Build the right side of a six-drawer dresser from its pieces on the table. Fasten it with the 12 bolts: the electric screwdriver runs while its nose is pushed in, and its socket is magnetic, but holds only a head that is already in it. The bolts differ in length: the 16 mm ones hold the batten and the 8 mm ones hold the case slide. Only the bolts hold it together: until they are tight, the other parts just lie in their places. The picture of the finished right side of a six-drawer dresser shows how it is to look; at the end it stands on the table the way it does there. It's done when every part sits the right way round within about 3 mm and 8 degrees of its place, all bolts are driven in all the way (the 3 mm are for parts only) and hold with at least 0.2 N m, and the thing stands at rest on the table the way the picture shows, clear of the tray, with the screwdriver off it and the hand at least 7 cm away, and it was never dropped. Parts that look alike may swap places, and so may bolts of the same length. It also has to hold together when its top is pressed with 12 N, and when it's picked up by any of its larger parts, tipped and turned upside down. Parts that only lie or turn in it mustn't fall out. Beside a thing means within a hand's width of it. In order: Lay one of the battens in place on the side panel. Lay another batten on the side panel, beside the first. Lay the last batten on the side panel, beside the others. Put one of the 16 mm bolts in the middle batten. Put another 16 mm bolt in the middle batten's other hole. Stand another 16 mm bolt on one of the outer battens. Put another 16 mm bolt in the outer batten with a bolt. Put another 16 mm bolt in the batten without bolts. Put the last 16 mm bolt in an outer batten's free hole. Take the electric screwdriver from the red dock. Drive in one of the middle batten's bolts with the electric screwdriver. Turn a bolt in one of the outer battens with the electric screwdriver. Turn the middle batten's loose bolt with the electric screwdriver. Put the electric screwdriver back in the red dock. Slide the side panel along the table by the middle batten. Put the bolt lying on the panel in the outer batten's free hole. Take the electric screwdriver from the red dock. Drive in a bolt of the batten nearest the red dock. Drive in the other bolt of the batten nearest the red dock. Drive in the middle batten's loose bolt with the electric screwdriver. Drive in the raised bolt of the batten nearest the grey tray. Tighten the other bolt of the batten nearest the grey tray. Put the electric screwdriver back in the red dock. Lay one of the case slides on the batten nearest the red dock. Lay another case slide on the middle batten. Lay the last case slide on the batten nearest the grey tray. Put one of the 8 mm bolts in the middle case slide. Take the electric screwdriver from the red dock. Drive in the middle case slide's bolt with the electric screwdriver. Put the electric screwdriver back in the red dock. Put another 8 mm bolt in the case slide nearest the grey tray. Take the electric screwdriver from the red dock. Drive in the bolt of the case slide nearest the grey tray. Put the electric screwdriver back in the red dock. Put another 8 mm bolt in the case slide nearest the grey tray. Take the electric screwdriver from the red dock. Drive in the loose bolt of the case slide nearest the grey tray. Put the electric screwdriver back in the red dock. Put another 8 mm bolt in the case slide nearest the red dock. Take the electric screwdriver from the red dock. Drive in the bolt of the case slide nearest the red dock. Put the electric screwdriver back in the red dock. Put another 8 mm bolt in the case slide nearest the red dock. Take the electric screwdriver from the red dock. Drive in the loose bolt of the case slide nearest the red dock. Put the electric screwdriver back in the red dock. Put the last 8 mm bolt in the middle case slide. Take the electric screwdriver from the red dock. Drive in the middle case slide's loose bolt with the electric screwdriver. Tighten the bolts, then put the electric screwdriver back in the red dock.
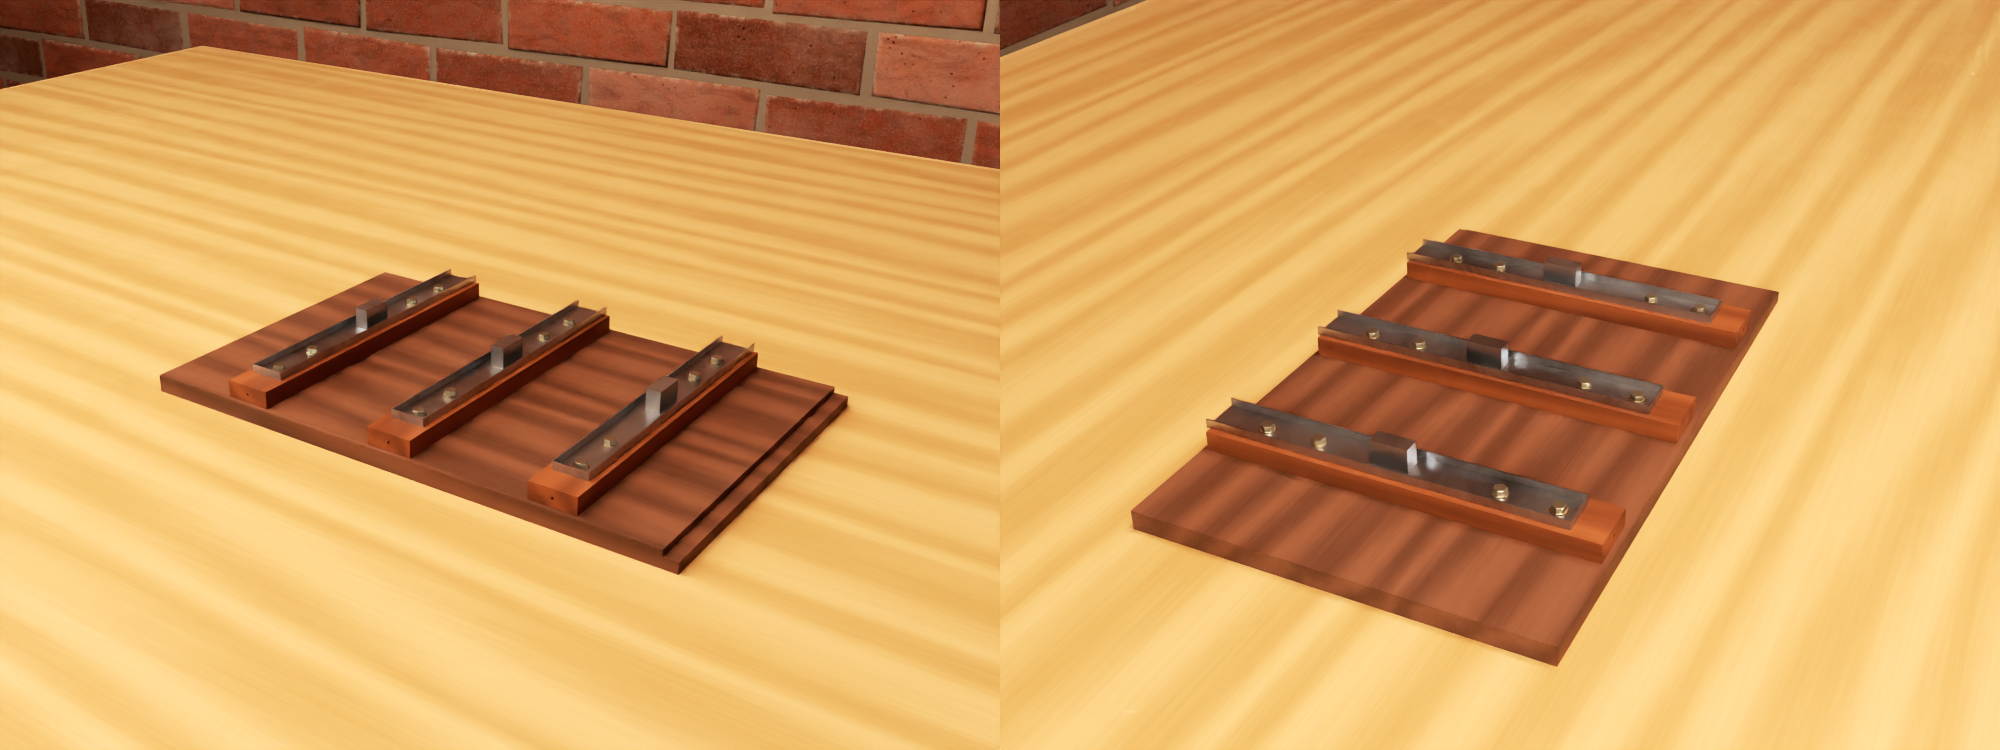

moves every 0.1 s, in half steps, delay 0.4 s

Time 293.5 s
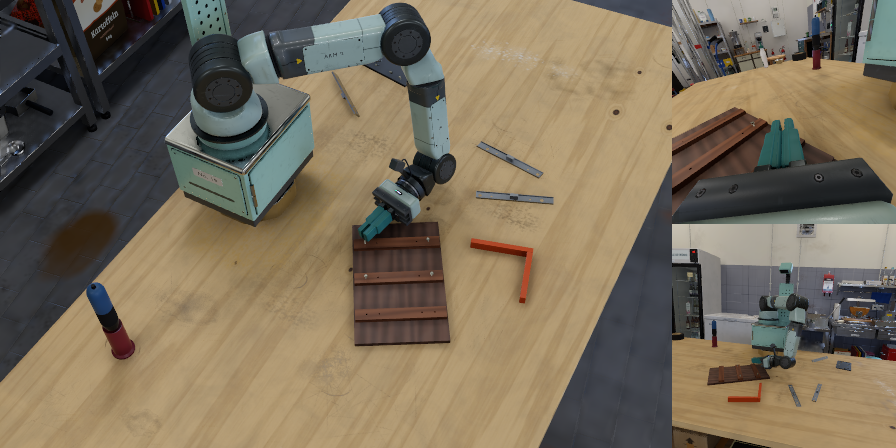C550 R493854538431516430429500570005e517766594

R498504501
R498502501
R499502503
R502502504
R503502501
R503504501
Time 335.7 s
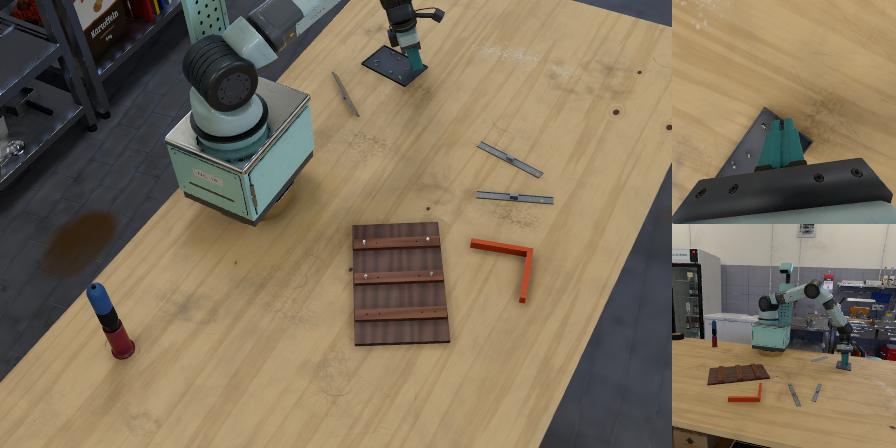C550 R530858679525597497504496400004e496741629

R503478402489580485500
R500482403486580489500
R501484401484580490500
R498484404484578490500
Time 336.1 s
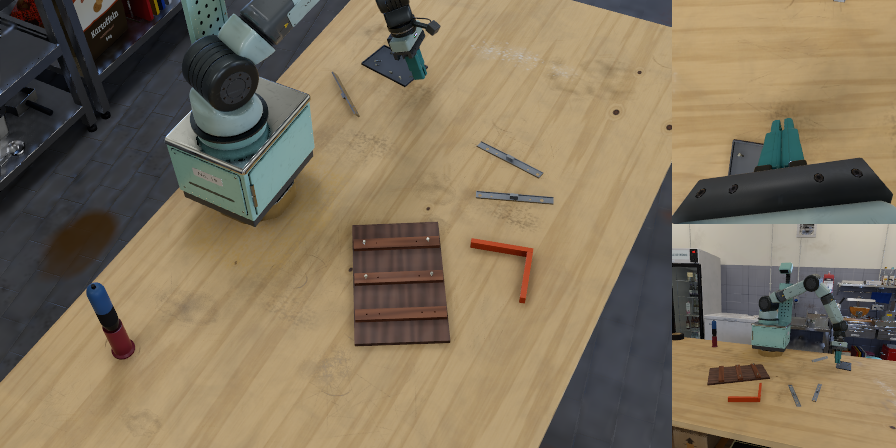C550 R531852661530593481455496411004e491732630

R495486403483578492500
R494486400482580495500
R493488398482580499500
R490490401481578502500
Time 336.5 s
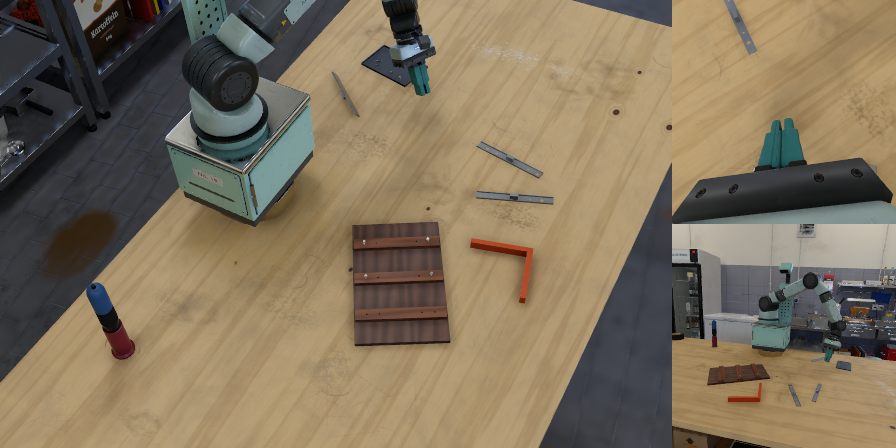C550 R531848641521588458413496450004e491730628

R491490403482578504500
R489488404483578506500
R486490403484580507500
R485492404485578511500
